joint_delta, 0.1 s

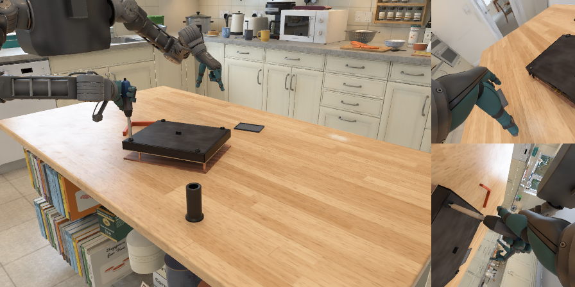R joints 49 40 -62 91 -47 68 16, 484 -17 208, 31 89 -33, -95 32 -3, 0, tips 65 96 78, 21 32 75, 5 29 62, -11 30 63. L joints 3 52 -6 129 32 -84 43, 471 329 189, 0 0 -100, -98 -18 0, 72, tips 15 13 123, 15 -106 124, 6 -44 75, -10 -40 66. Torso joints 362. Base. Camera 1432 -708 521, -62 69 -38, 75 67 -1

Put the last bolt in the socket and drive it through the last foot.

R501498498496498500501500t499499502i500501495m500504496r500503497 L500500500500500500500499t500500501i500500500m500500500r500500500 B500500500
